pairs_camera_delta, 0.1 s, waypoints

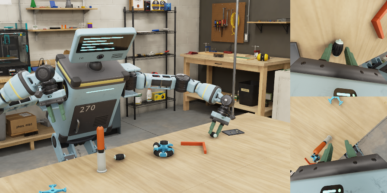R -381 97 1560, 23 96 18, -97 21 16, 39. L 406 218 2102, -39 92 6, -86 -34 -38, 40. Base. Camera 707, -1 -98 -22

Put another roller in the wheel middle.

R: position x=+0 y=+1 z=+0 rotation rx=-0.1 ry=-0.9 rz=-0.3 | L: position x=-1 y=+0 z=+0 rotation rx=+0.5 ry=+0.2 rz=-0.7 | base forward=+0 left=-1 turn_left=+0.0
